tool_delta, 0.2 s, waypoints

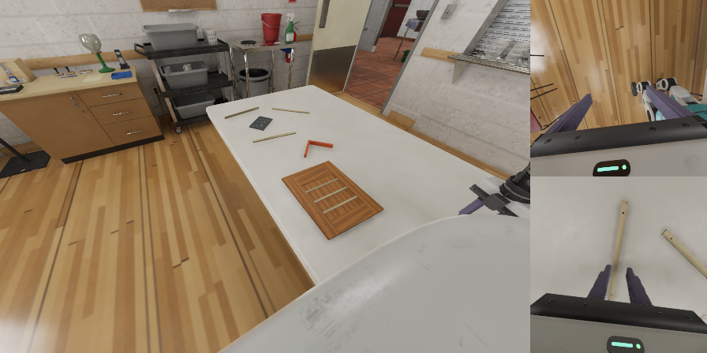R 644 526 283, -1 100 -1, 18 0 -98, 36. L -455 183 -33, 0 100 1, 88 -1 47, 128. Base. Head -28 46. Camera 573, 0 72 69, 100 0 0

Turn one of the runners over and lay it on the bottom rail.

R501492531500501500500 L500500500501499498500 B500500500
